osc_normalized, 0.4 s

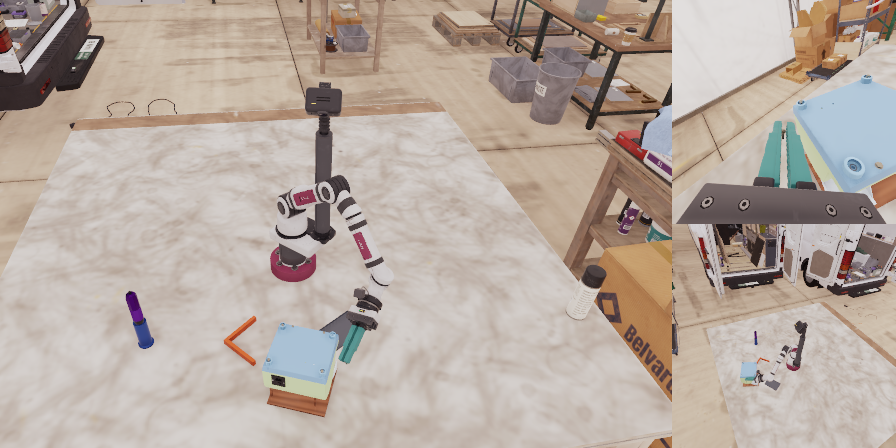R 358 465 212, 91 14 -39, 2 -96 -29, 6. Camera 1042 869 1292, -65 -43 -63, -57 82 3

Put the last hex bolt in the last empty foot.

[-0.064, -0.127, 0.134, -0.204, -0.298, 0.231, 1.00]
